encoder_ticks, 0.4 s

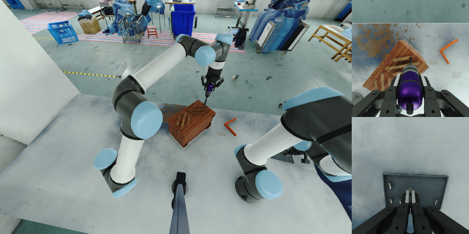R joints -70 1 138 139 90 -67, 309 -716 51, 0 1 -100, 6 100 1, 2. L joints 37 32 45 76 90 38, 538 -114 369, -1 1 -100, 0 -100 -1, 36. Camera -87 11 856, 60 9 -80, 15 -99 0
1247,2057,3622,3631,3073,1285,2,2474,2410,2564,2918,3073,2475,36

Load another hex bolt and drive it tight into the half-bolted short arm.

1247,2057,3622,3631,3073,1285,0,2474,2408,2571,2923,3073,2475,26
